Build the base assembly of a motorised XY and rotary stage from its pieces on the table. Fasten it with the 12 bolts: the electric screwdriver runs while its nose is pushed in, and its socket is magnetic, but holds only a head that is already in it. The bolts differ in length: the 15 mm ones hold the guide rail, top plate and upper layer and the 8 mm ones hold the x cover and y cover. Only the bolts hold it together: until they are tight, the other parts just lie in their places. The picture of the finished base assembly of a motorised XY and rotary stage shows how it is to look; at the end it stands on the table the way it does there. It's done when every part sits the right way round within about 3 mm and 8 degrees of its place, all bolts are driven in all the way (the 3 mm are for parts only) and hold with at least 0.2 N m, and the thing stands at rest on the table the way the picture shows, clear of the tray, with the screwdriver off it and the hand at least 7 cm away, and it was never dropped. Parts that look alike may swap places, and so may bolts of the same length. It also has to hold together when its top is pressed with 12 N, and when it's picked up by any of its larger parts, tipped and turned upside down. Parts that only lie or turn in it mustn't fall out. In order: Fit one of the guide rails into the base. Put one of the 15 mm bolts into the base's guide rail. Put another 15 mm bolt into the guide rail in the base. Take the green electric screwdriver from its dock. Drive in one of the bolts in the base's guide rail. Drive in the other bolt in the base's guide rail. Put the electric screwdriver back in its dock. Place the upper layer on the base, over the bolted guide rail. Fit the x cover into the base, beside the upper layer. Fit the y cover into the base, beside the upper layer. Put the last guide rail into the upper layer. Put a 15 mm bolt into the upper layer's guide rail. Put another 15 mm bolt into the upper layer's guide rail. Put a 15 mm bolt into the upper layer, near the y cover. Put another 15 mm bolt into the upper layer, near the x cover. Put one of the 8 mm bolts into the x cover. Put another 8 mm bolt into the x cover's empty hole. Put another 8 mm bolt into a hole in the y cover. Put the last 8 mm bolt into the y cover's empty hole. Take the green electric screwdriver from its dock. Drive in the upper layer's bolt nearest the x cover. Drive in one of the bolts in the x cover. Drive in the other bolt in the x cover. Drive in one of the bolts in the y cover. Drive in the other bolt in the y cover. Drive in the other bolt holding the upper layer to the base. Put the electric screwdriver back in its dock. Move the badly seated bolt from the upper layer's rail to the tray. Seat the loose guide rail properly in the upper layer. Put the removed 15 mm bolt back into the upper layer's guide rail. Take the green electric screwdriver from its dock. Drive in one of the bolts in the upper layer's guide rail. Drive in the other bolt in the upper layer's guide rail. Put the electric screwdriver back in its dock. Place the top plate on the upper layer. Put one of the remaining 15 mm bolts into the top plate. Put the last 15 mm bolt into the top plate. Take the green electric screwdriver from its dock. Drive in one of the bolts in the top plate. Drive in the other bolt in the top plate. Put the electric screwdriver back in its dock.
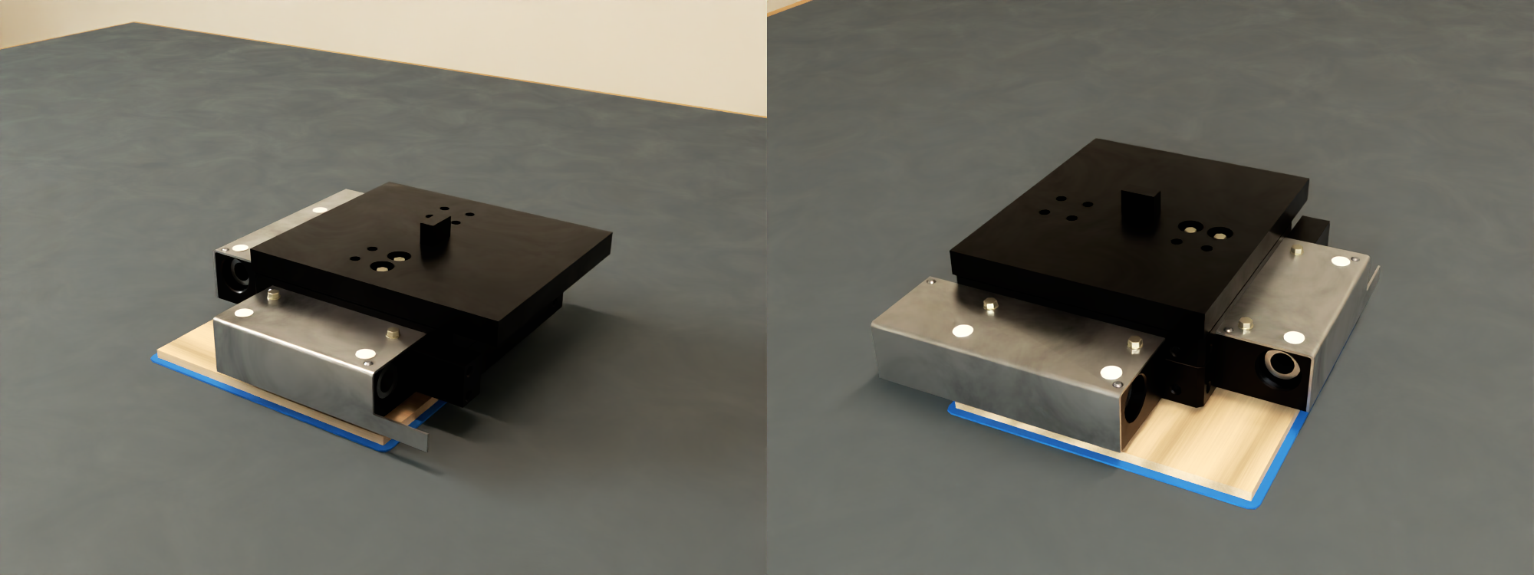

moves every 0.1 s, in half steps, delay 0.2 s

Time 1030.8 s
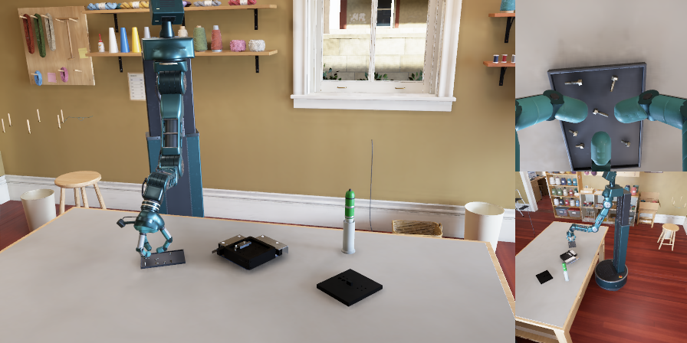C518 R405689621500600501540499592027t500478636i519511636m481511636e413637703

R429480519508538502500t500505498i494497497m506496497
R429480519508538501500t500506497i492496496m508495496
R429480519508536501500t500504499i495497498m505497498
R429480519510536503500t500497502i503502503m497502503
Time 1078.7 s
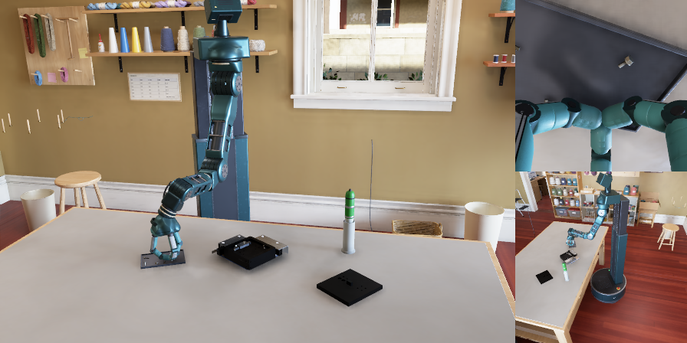C518 R422694617512597479599488502001t500492636i508505636m493504635e456638691

R504486499503494503500i495498496
R509482499506486506500
R513486498511478510500t500503498i495498497
R517494499514472513500i495498497
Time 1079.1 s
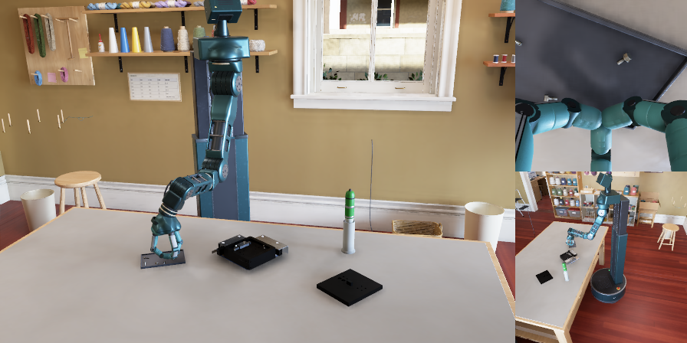C518 R423693617511597481599489505001t500492636i508505636m493504636e456638691

R522496499514470513500i495498497
R521496501516470514500i495498497
R521496501516468516500i495499497
R519498500514470515500i495499497
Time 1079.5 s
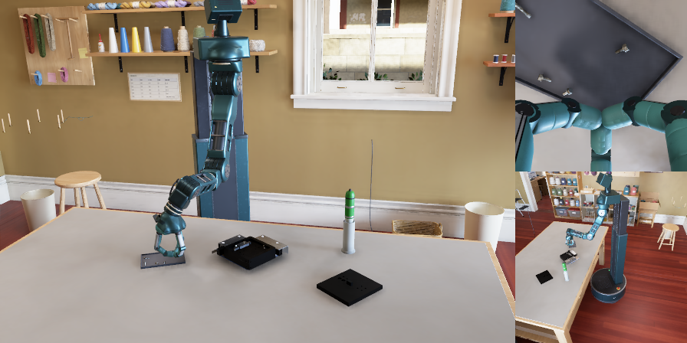C518 R426691617505600492597497523001t500492636i508505636m493504636e458638690

R517500499513474513500i495499497
R515508499510480508500i495499497
R511520498505488504500i495499497
R509524499501494503500i495499497
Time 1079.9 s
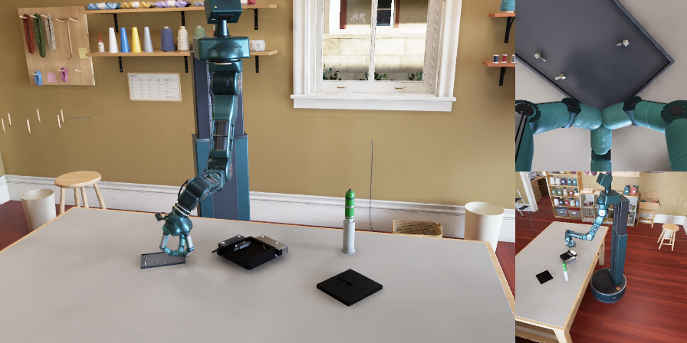C518 R429691617495600502591503542001t500492636i508505636m493504636e461638689

R505518498i495499497
R506510496500500500500i495499497
R506504494i495499497
R508502494i495499497
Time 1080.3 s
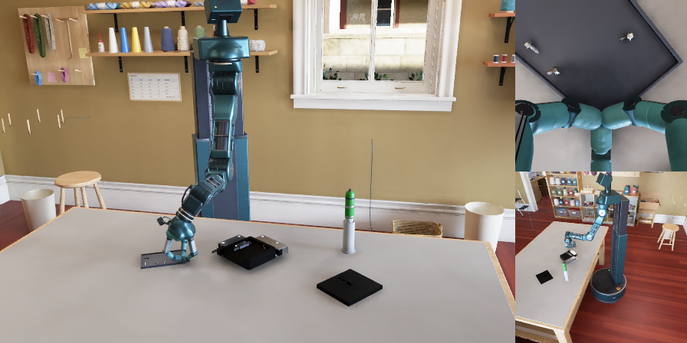C518 R431695617494600503589504546001t500492636i508505636m493504636e462638688

Ri495499497
R504502499i495499497
R503500499499500497500i495499497
R503500499498500495500i495499497
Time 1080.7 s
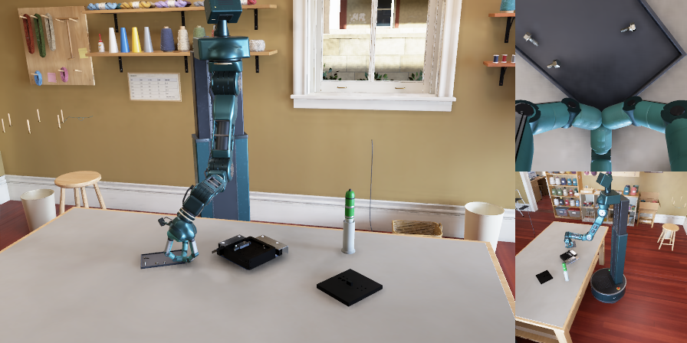C518 R432695616494600503589504546001t500492636i508505636m493504636e462637687

R503500499498500495500i495499497
R503500499498500495500i495499497
R504500499498500495500i495499497
R504500499498500495500i495499497
